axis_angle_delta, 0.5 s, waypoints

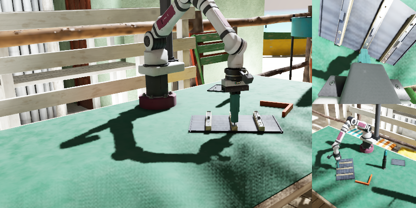R 465 -22 44, 0 0 -100, 45 89 0, 0. Camera 1165 -850 396, -78 56 -26, 60 80 -5

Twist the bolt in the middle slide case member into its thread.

position: 0.0 0.0 -0.3
